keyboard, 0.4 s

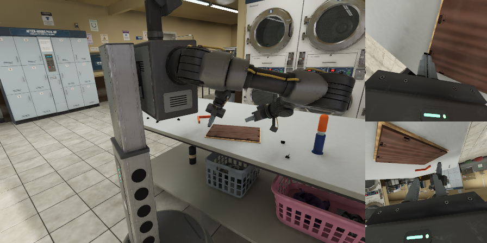R 341 338 972, -42 50 75, -87 0 -49, 34. L 152 422 1158, -35 93 13, 87 37 -34, 0. Base. Camera 492, -2 32 95, 100 5 0

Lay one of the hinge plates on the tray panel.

L> f4 s1 j1 x1
